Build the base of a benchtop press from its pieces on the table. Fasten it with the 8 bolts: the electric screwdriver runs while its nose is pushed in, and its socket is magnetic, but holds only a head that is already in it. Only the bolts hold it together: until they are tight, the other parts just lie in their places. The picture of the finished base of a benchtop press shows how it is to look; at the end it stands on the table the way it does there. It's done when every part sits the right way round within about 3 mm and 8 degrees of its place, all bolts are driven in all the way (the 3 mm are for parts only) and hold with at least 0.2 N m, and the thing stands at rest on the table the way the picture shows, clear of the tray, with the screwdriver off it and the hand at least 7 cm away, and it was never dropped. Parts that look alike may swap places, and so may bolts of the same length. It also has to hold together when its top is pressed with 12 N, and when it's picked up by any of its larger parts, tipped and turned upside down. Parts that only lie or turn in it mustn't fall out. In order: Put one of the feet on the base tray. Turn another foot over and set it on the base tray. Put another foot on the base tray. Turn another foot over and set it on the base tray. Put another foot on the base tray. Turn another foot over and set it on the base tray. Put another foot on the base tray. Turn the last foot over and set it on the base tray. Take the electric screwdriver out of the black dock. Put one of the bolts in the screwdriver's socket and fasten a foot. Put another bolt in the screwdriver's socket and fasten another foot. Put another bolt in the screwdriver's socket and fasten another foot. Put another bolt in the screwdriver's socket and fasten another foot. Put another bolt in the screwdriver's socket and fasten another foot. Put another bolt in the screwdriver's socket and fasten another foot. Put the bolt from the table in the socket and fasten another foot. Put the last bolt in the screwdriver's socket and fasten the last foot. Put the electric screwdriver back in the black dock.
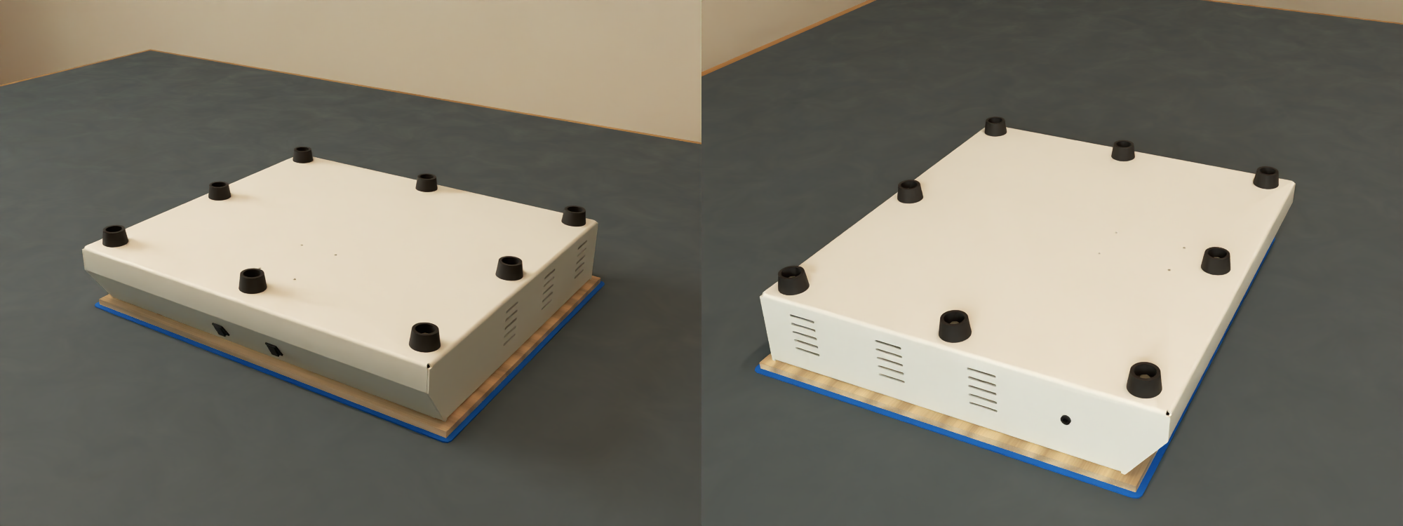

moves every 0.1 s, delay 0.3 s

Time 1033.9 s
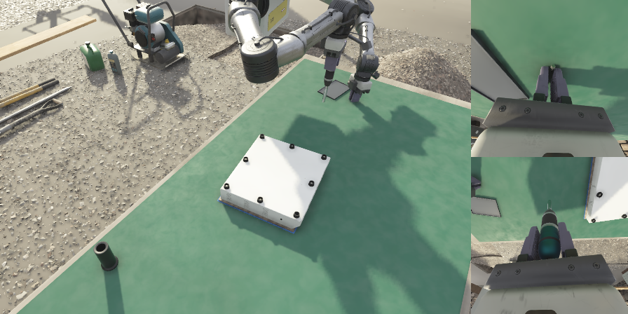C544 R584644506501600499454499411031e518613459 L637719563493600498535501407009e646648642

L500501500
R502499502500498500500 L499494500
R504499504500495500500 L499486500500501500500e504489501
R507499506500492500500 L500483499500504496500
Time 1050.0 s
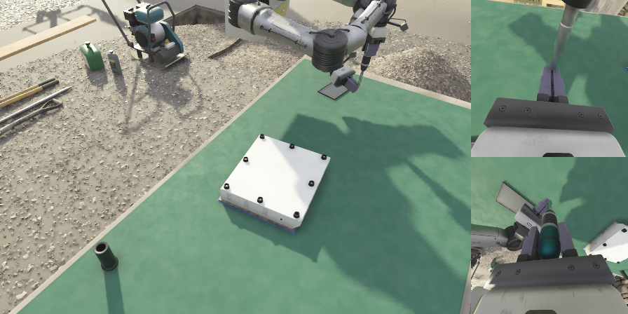C544 R630651545501600499508499400031e574619486 L629692545559529425421499438002e648635631

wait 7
L500499500500500500514
L500499500500500500512
hold
hold
R499500500500500500500
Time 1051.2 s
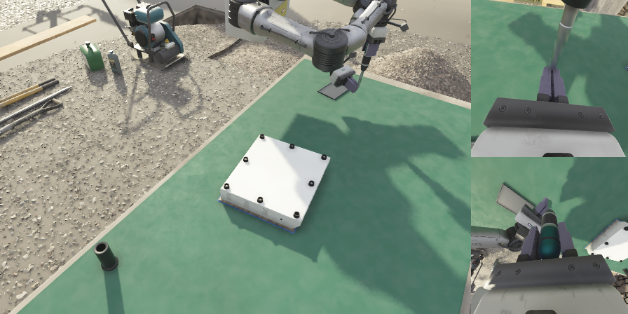C544 R630651545501600499506499400031e574619487 L629692545559529425421499438002e648635631

hold
R500499500500500500500 L500501500
hold
hold
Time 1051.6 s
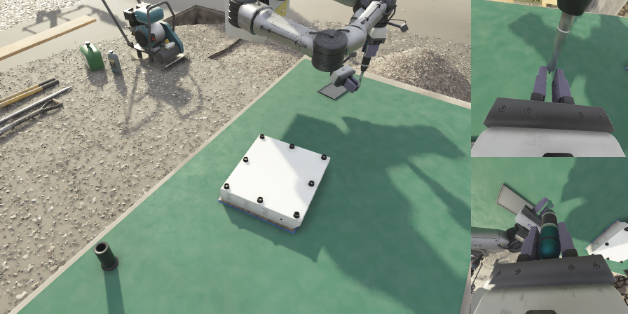C544 R630652545502600499506499400031e574619486 L629692544559529425421499438014e649635631

hold
hold
R501497500
R500493500
R500489500
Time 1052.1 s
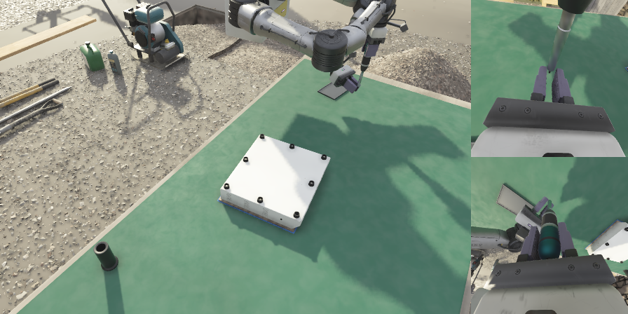C544 R630652545502600499506499400031e574619486 L629692545559529425421499438014e649635631

R500486500
R501486500e501488500
R501488500e500485500
R500491500e499487499
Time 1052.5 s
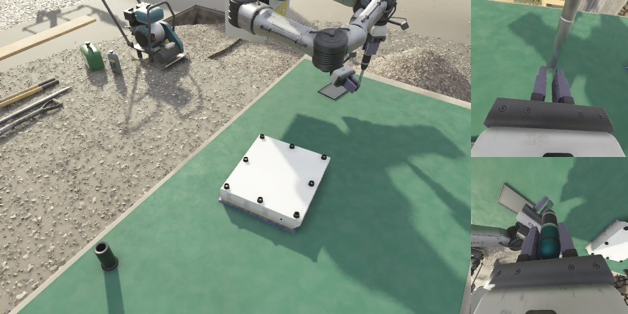C544 R630649545502600499506499400031e574618487 L629692545559529425421499438014e648635631

R500495500e499488499
hold
R500498500
hold
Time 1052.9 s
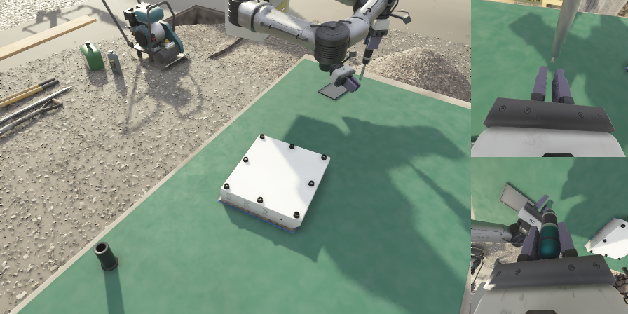C544 R630644545502600499506499400031e574612487 L629692544559529425421499438014e648634631

hold
hold
hold
hold
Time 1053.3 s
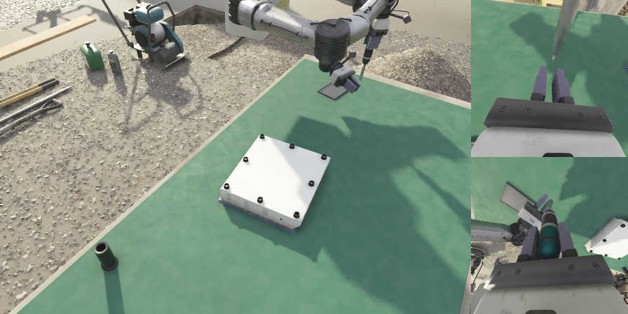C544 R630644545502600499506499400031e574611486 L629692545559529425421499438014e648634631

hold
hold
hold
hold
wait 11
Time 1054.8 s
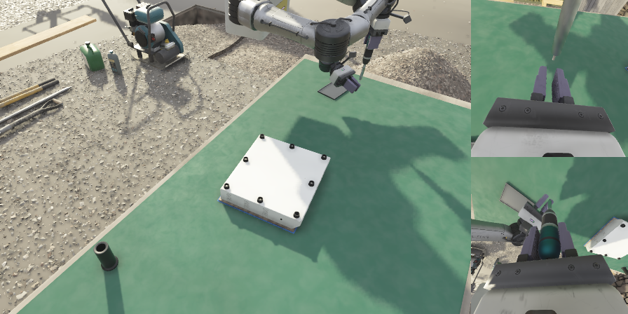C544 R630644545502600499506499400031e574611486 L629692545559529425421499438014e648634631

hold
hold
hold
hold
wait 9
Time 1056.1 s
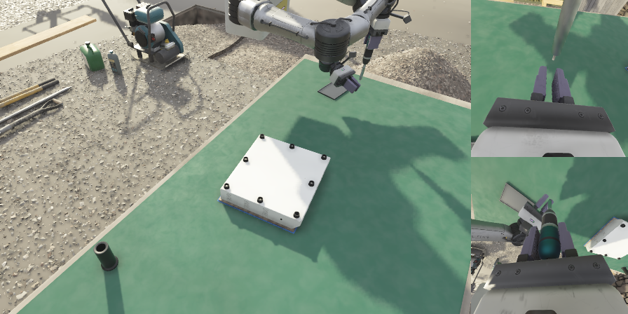C544 R630644545502600499506499400031e574611486 L629692545559529425421499438014e648634631

hold
hold
hold
hold
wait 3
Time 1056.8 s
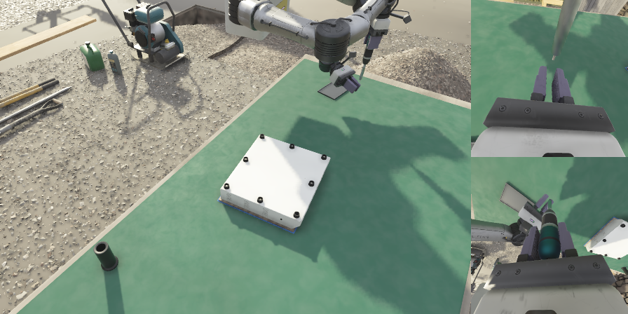C544 R630644545502600499506499400031e574611486 L629692545559529425421499438014e648634631

hold
hold
hold
hold
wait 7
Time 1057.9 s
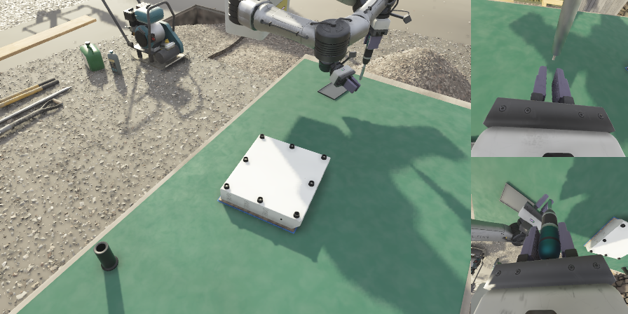C544 R630644545502600499506499400031e574611486 L629692545559529425421499438014e648634631

hold
hold
hold
hold
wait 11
